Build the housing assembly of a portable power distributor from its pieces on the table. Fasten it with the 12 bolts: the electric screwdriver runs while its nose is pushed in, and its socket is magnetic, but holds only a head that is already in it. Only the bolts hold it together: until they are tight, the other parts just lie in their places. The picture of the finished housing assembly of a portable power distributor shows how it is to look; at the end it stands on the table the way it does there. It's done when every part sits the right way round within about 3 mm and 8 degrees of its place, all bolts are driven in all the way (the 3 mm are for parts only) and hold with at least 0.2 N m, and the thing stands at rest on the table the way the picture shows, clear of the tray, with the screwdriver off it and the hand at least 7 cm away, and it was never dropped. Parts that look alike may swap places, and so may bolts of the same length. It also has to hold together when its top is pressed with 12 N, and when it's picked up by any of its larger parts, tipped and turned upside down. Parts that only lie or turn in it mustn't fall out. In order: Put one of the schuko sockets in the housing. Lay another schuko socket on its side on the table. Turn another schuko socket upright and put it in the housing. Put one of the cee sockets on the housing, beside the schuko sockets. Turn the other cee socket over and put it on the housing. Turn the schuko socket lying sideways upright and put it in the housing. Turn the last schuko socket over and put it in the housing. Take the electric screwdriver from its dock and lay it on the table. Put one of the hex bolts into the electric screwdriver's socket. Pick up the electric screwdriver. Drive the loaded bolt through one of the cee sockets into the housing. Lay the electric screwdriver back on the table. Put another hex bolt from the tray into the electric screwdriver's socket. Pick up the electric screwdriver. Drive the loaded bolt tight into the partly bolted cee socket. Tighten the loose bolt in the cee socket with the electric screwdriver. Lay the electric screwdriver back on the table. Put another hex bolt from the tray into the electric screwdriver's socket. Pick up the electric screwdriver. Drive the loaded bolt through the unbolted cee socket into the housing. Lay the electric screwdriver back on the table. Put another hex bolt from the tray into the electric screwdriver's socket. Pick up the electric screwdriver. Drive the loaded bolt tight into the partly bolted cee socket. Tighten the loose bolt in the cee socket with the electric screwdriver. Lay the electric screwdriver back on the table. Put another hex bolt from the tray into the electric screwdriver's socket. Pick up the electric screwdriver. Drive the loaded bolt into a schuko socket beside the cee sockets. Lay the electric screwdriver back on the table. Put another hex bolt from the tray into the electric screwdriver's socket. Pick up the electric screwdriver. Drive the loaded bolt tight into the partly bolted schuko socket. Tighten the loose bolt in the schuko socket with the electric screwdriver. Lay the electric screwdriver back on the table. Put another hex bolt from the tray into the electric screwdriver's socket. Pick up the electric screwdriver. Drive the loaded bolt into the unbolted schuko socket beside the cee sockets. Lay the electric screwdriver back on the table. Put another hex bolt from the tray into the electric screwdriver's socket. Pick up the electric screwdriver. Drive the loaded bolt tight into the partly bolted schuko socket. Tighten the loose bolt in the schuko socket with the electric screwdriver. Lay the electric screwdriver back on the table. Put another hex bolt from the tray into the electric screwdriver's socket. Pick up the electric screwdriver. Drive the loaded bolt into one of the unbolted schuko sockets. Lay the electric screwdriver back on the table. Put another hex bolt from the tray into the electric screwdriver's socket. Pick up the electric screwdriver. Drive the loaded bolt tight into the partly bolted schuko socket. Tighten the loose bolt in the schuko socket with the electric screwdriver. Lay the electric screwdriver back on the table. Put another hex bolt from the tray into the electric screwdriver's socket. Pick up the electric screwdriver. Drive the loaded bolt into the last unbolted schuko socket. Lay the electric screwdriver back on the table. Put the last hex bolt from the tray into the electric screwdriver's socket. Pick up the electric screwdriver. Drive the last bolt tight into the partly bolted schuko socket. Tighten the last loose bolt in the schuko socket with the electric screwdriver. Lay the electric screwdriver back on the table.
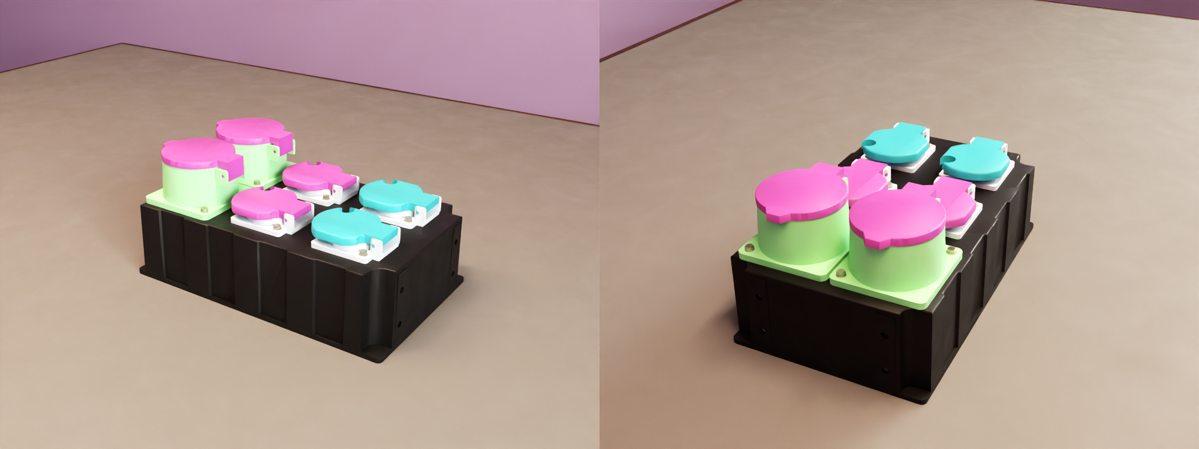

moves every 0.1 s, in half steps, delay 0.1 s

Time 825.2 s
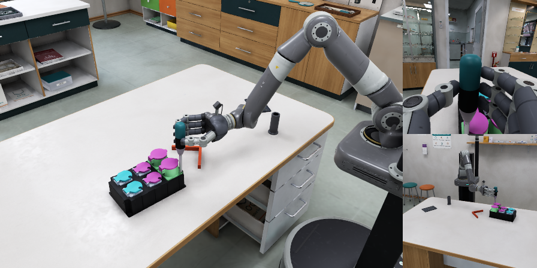C535 R484672491414500450450500586030t500472675i530525677m500525678r470525678e596588526

R502512501
R502510501
R502510501
R502512501
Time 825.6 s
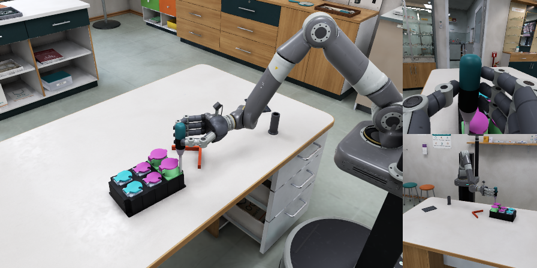C535 R484672491414499450450500586030t500472675i530525677m500525678r470525678e595589526

R502512501
R502514501
hold
R502514501
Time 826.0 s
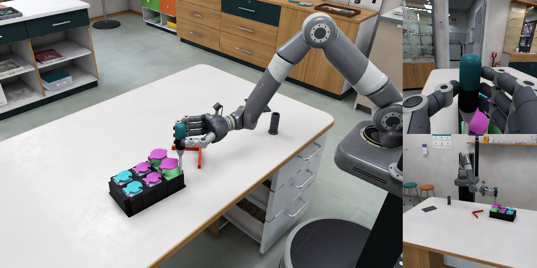C535 R484673491414499450450500586030t500472675i530525677m500525678r470525678e595589527

R502516501
hold
R502516501
R502516501t500522492i500485495m500486495
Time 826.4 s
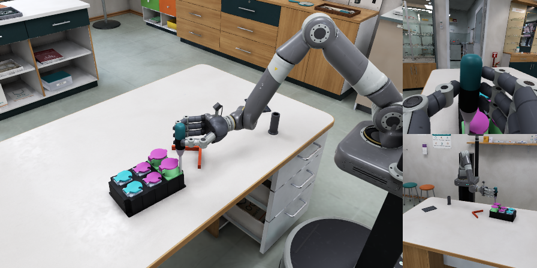C535 R484673491414499449449500586030t500473675i530525678m500525678r470525678e595590527

hold
hold
R502518501
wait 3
R503516500
hold
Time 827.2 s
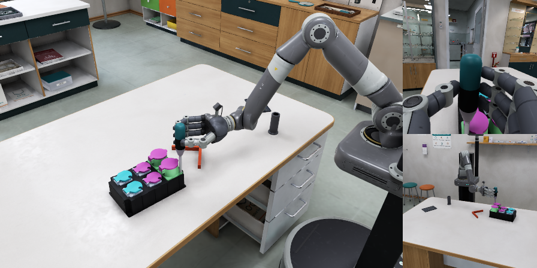C535 R484673491414499450450500586030t500472675i530525678m500525678r470525678e595590527

hold
hold
R502518501
hold
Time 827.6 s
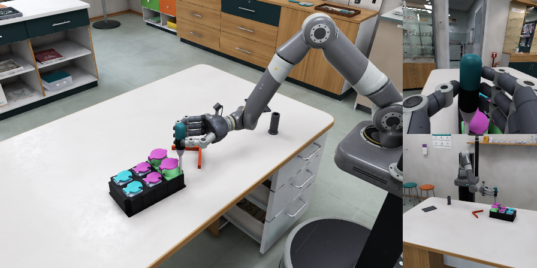C535 R484673491414499450450500586030t500472675i530525678m500525678r470525678e595590527

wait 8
R503486500
R504440495
R504430495
R505458497
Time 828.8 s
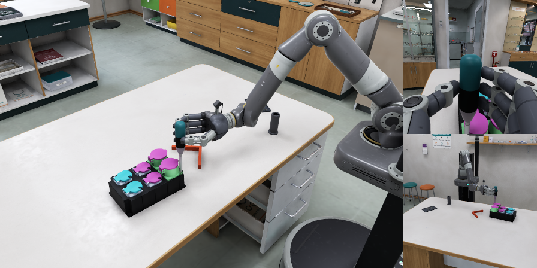C535 R484668491414500450450500586030t500472675i530525678m500525678r470525678e598585525

hold
hold
R500496500
hold
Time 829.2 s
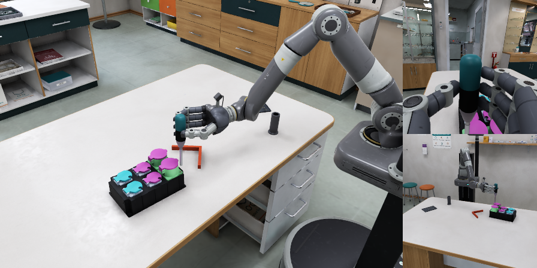C535 R484663490414501450450500586030t500472675i530525678m500525678r470525678e601582524

hold
hold
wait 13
R502490501
R502482504
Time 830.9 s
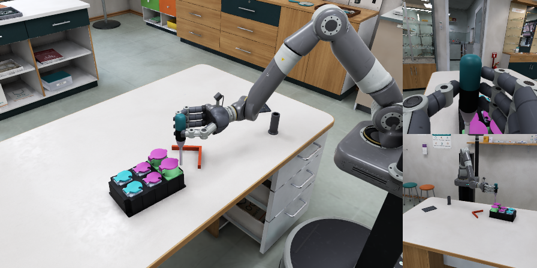C535 R484663490414500450450500586030t500472675i530525678m500525678r470525678e601582524

R507472511503496497500
R513466522506490490500
R523464538513480482500
R531474550521474475500
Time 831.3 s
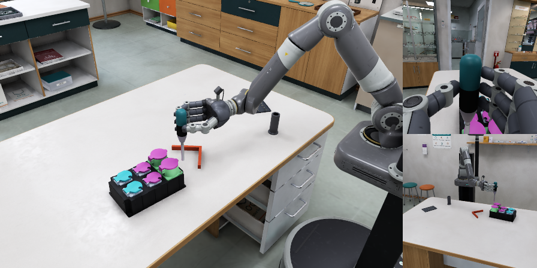C535 R485658492416504447447500585030t500472675i530525678m500525678r470525678e606578524

R536492559525470474500
R539506559526468472500e513494503
R541522560529468472500
R541536560530466473500
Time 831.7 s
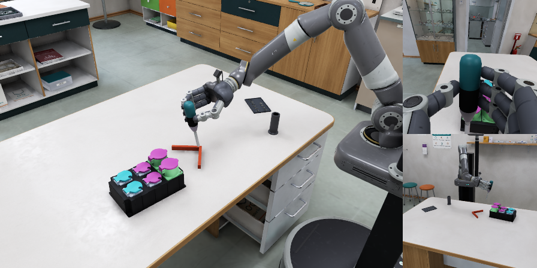C535 R495657505435533432428499569030t500472675i530525677m500525678r470525678e613574526

R540550562532466474500
R535562561533466476500
R535564555532468480500
R538566555533468483500
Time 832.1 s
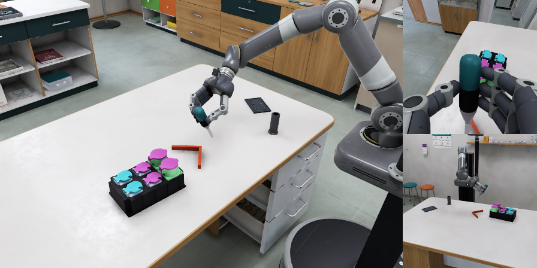C535 R504669518460560430413499549030t500472675i530525677m500525678r470525678e607579530

R540568555534468484500
R539568553536468485500
R539568551536468488500
R541568550538468492500
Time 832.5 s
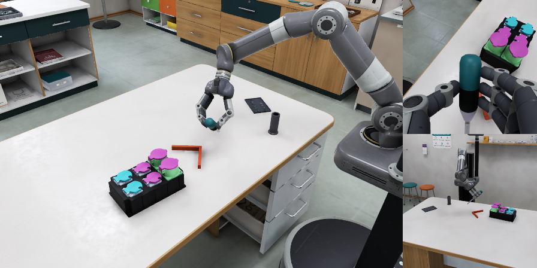C535 R512682529481577440405499530030t500472675i530525677m500525678r470525678e603583531

R543566552539468494500e481508479
R543564552538468495500
R541566550539468497500
R543568552540468499500
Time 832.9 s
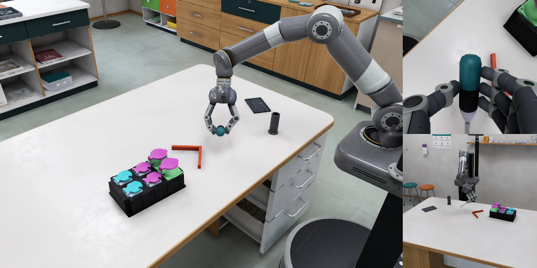C535 R521697541496592461400499506030t500472675i530525677m500525678r470525678e599585528

R543564549537470502500
R541560550534472503500r500486495
R537556544531476503500
R528550532523480504500
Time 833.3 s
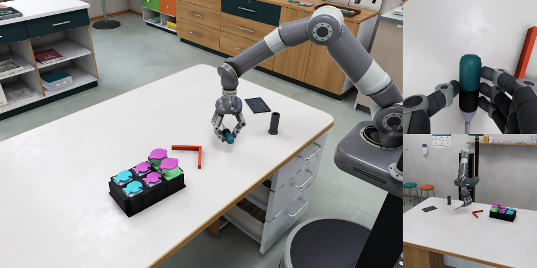C535 R530712553501599487401499484030t500472675i530525677m500525678r470525678e599585524

R519540518516486503500
R511528509
R504518501504498501500
R500508500503498500500
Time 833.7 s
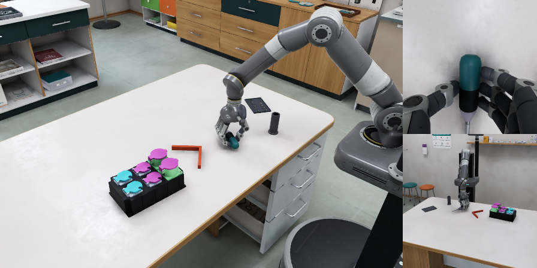C535 R534722558500600499403500474030t500472675i530525677m500525678r470525678e597586523

R501504498
hold
hold
Rr500487496
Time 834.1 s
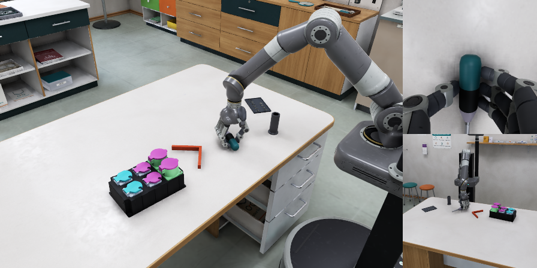C535 R534723558500600500404500473029t500472675i530525677m500525677r470525677e597586522

R500500500
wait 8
R500502500t500514496i500492498m500492498r500492498
Rt500502500i500499500m500499500r500499500
Rt500499500i500501500m500501500r500501500
Rt500498500i500503500m500503500r500503500
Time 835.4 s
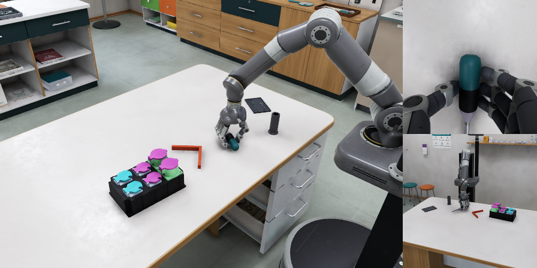C535 R534723558500600500404500473031t500471676i530525678m500525678r470525678e597586522

Rt500497499i500504500m500504500r500504500
Rt500495499i500507500m500507500r500507500
Rt500490500i500510500m500510500r500510500
Rt500492500
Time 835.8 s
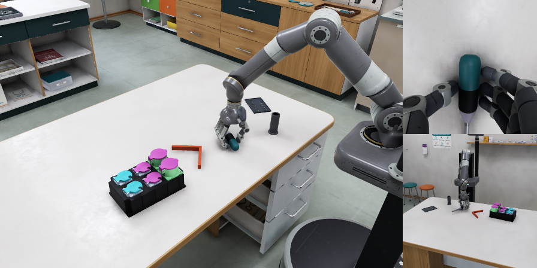C535 R534723558500600500404500473041t500466675i530531678m500531678r470531678e596586522

Rt500495500
hold
R502488501
R502464501
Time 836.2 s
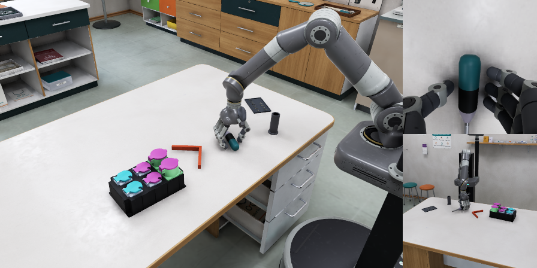C535 R534723558500600500404500473054t500460675i530537678m500537678r470537678e596586522

R502442501
R500436503
R500448503e519480487
R500474503
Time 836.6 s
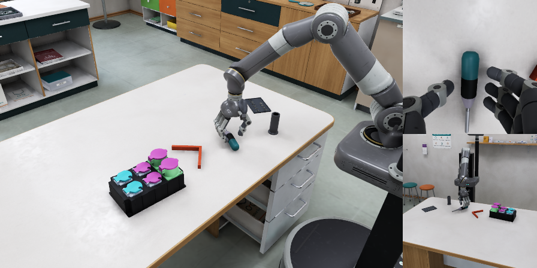C535 R534712559500600500404500473054t500460675i530537678m500537678r470537678e601581521

R500494500
hold
hold
hold
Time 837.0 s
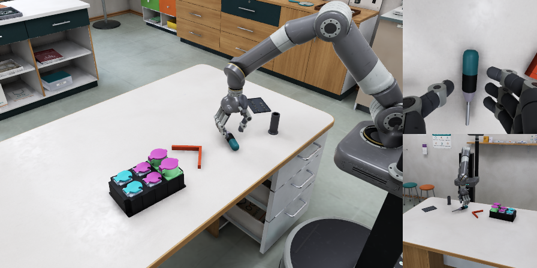C535 R534709559500600500404500473054t500460675i530537678m500537678r470537678e602580520

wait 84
Rt500499501i500502501m500501501r500502501
Rt500490504i500517503m500511503r500517503
Rt500472506i500550500m500529505r500550500
Rt500461503i500567489m500543501r500567489
Rt500459497i500559482m500540496r500559482
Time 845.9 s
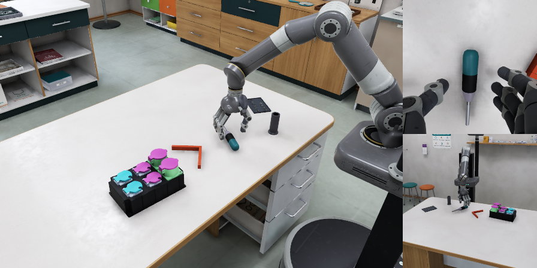C535 R534709559500600500404500473105t500437681i530583679m500565683r470583679e602580520

Ri500540479m500526495
Rt500485496m500512497r500520486
Rt500491497i500511491r500512491
Rt500495498i500505496
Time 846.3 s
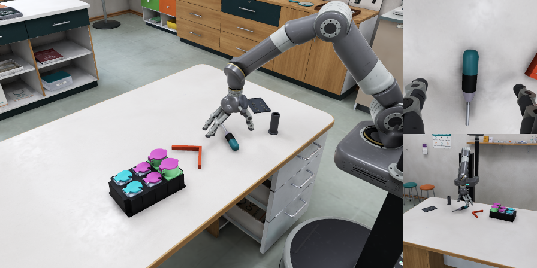C535 R534709559500600500404500473152t500411677i530621660m500591678r470619662e602580520

Rr500504497
hold
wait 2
Rt500504500m500495500
R504500508500504500500t500512500m500488500
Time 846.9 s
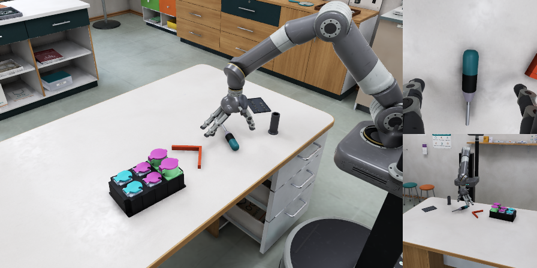C535 R534709559500600500404500473152t500407676i530625657m500591678r470625657e602580520

R509502521500508500500t500512500m500489500
R516504537499514502500t500511499m500490499
R523504553499520502500t500508500m500489500
R535504571499526502500t500507500m500489500
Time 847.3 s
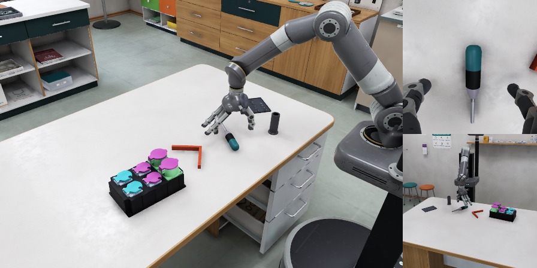C535 R536710563500600500402500479134t500420676i530625657m500577678r470625657e603580522

R541506582499530502500t500506500m500488500
R545508587499532502500t500506500m500489500
R543510588499534502500t500507500m500489500
R543512588499534502500t500508500m500488500
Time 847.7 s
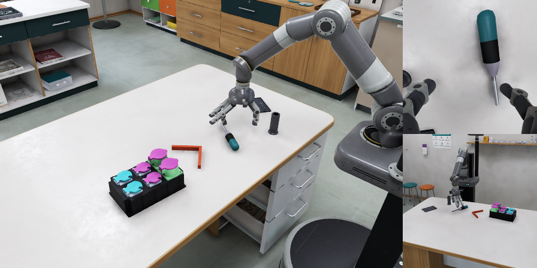C535 R544711580499600499400499501112t500428676i530625657m500563678r470625657e604581529

R545512587499534502500t500509500m500488500e498518537
R546510588500534500500t500509499m500488497
R545506590500532500500t500509499m500488491
R546506588500532503500t500509500m500487485
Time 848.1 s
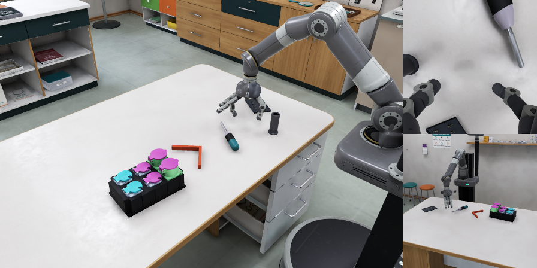C535 R554713600498600498404498528089t500437676i530625657m500549678r470625657e604585538

R547508587500534503500t500510500m500488485
R546508585500534503500t500510500m500490491
R545510587500532503500t500511493m500490496
R546508585502532501500t500512489m500489499
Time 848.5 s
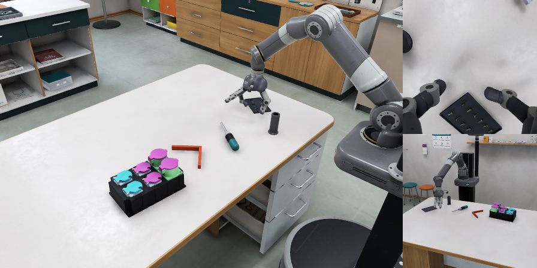C535 R565715622496600499416497554059t500449676i530625657m500531661r470625657e606592551

R546504585502534501500t500512485m500488500
R542504584502532501500t500513487m500488500
R540510580500530503500t500510492m500495500e504538542
R533516567500526503500t500507497m500495500
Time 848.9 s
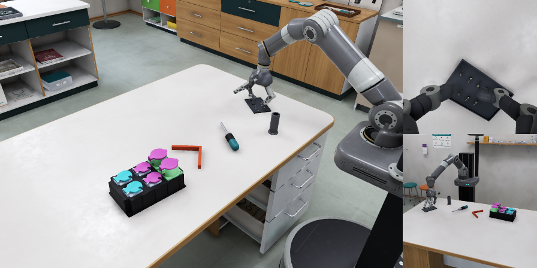C535 R574716638495600500430497571032t500463661i530625657m500519660r470625657e607597559

R526520550502520501500t500505500m500497500
R516520531502514501500t500504501
R509518518502508501500t500509501
R503512505t500503500
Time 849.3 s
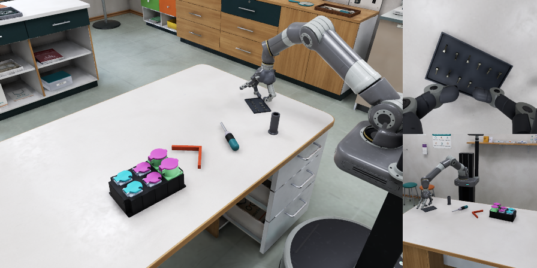C535 R580721650494600500442496582020t500471658i530625657m500514660r470625657e607605566

R502508501t500505498i500498502m500493497r500498502
Rt500509495i500495504m500485491r500495504
Rt500515492i500492507m500478486r500492507
Rt500514493i500492506r500492506
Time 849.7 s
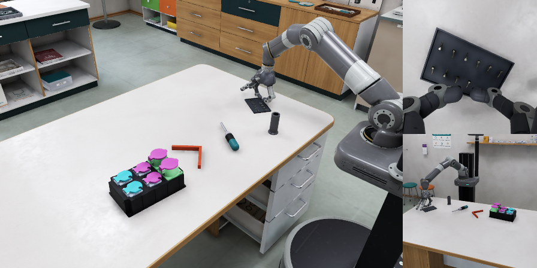C535 R580723651494600501443496582007t500478657i530623659m500507657r470623659e607606567

Rt500509497i500492506m500494497r500492506
Rt500502503i500507494m500512507r500507494
Rt500501503
hold
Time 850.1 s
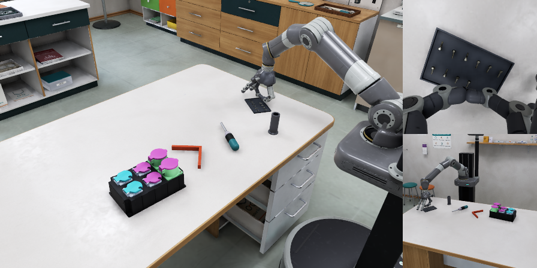C535 R580723651493600501443495582000t500484656i530619662m500506657r470619662e607606567

hold
hold
hold
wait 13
R501504498500496500500
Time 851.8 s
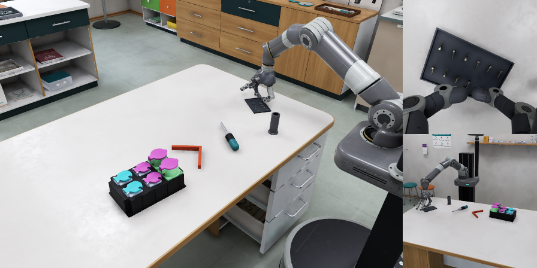C535 R580723651493600501443495582006t500484658i530624657m500513660r470624657e607606567

R501512498500490500500
R501518498500488500500
R501522498500490500500
R500520497500492500500
